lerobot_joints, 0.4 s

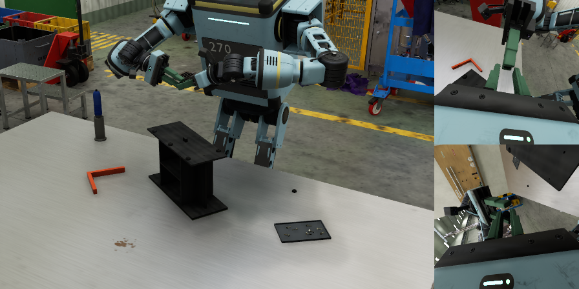R joints 63 33 -43 108 101 -58 51, 451 -10 328, 0 94 -34, 0 -34 -94, 16. L joints 94 44 -83 109 122 -37 -47, 451 11 321, 0 -90 -43, -100 0 0, 28. Torso joints 478. Base. Camera 1991 1031 966, -78 -45 -42, -50 86 1
{"right_j1.pos": 63.5, "right_j2.pos": 33.1, "right_j3.pos": -43.3, "right_j4.pos": 108.5, "right_j5.pos": 100.9, "right_j6.pos": -58.4, "right_j7.pos": 50.7, "right_grip.pos": 15, "left_j1.pos": 94.3, "left_j2.pos": 44.1, "left_j3.pos": -82.8, "left_j4.pos": 108.8, "left_j5.pos": 122.5, "left_j6.pos": -36.6, "left_j7.pos": -47.0, "left_grip.pos": 25, "t1.pos": 478.3, "forward.pos": 0.0, "left.pos": 0.0, "turn_left.pos": 0.0}

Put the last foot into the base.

{"right_j1.pos": 68.7, "right_j2.pos": 34.7, "right_j3.pos": -46.1, "right_j4.pos": 108.2, "right_j5.pos": 98.2, "right_j6.pos": -63.8, "right_j7.pos": 55.2, "right_grip.pos": 12, "left_j1.pos": 91.7, "left_j2.pos": 50.0, "left_j3.pos": -81.8, "left_j4.pos": 111.1, "left_j5.pos": 122.1, "left_j6.pos": -37.5, "left_j7.pos": -48.7, "left_grip.pos": 25, "t1.pos": 478.3, "forward.pos": 0.1, "left.pos": 0.0, "turn_left.pos": 0.0}
